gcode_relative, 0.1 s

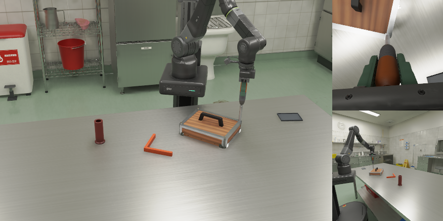R 450 317 212, 0 1 -100, -100 9 0, 30. Base. Camera 2184 189 1005, -88 -12 -47, -14 99 1

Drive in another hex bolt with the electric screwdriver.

G91 G1 X0.0 Y0.0 Z1.9 A0.1 B-0.1 C0.5 S0.1
